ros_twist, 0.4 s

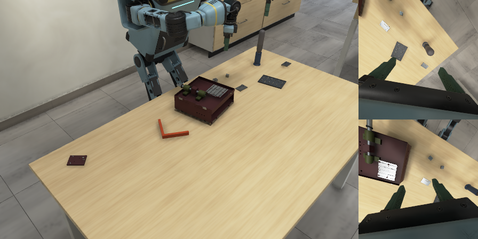R 453 22 1047, -4 -1 -100, -64 77 2, 70. L 450 388 1142, 0 0 -100, -50 87 0, 110. Base. Camera 1396 -1233 1768, -56 54 -62, 69 72 0

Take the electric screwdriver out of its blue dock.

right_twist: {linear: {x: 0.000, y: 0.000, z: 0.000}, angular: {x: 0.00, y: 0.00, z: 0.00}}
right_gripper: {position: 0.070}
left_twist: {linear: {x: 0.000, y: 0.000, z: 0.000}, angular: {x: 0.00, y: 0.00, z: 0.00}}
left_gripper: {position: 0.110}
cmd_vel: {linear: {x: -0.020, y: 0.177}, angular: {z: 0.003}}
